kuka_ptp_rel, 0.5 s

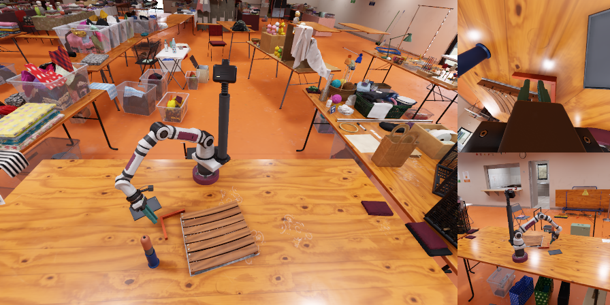R joints 4 52 84 12 73 -11, 425 85 61, -18 49 -85, -58 -75 -30, 16. Camera 667 728 979, -61 -50 -62, -66 75 5

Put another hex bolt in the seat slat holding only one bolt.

PTP_REL {A1 3.95, A2 -6.83, A3 9.57, A4 -17.55, A5 -19.75, A6 -6.27}
